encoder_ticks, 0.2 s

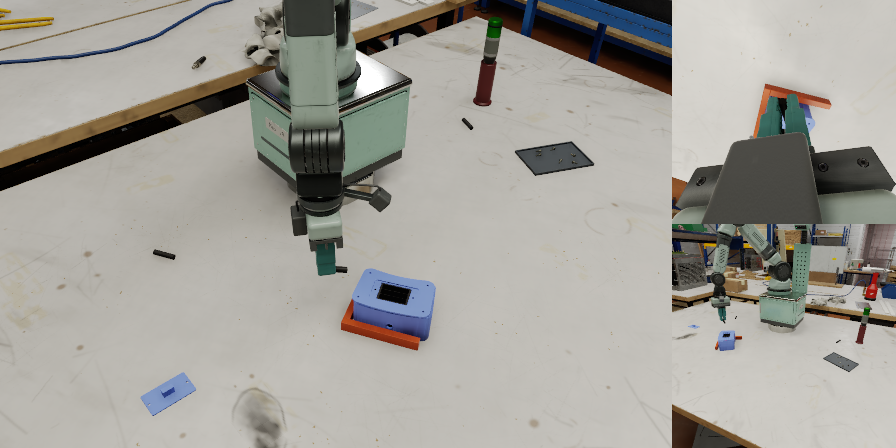R joints 40 38 3 127 1 16 82, 303 -251 122, 2 4 -100, -86 52 0, 9. Camera 875 -688 816, -59 48 -65, 63 78 0
2504,2477,2084,3489,2064,2229,2980,9

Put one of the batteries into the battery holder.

2421,2482,2046,3488,2123,2221,3084,0
